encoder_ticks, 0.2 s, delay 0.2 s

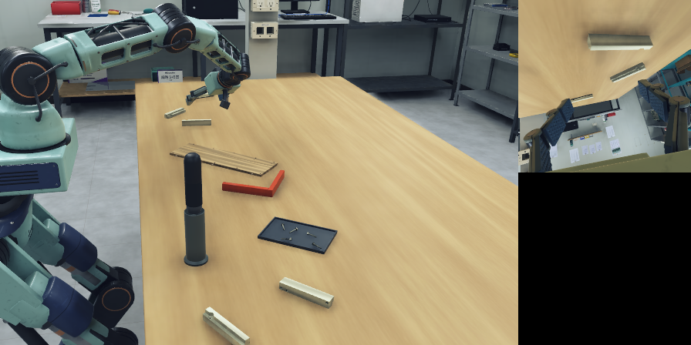R joints -24 75 31 53 34 49 78, 482 616 841, -28 78 -56, -94 -33 0, 114. Torso joints 305. Base. Camera 264 -1148 1330, 21 89 -40, 97 -22 2
1776,2898,2400,2645,2438,2601,2941,114,305,0,0,2048

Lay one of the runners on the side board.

1776,2898,2400,2646,2439,2600,2940,114,305,1,8,2048
